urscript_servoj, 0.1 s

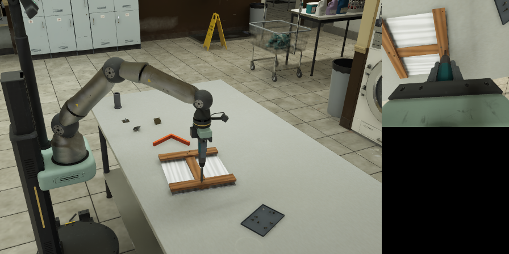R joints 38 39 -7 69 5 72 -35, 506 -414 172, 1 -1 -100, -16 -99 0, 27. Torso joints 405. Base. Camera -35 -1540 919, 36 82 -45, 92 -40 0
servoj([0.6552, 0.6780, -0.1254, 1.2040, 0.0891, 1.2537, -0.6158])
rq_move(192)
set_torso([0.405])
set_base([0.000, 0.000, 0.0000])

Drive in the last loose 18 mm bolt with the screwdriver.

servoj([0.6550, 0.6817, -0.1252, 1.2113, 0.0894, 1.2440, -0.6160])
rq_move(253)
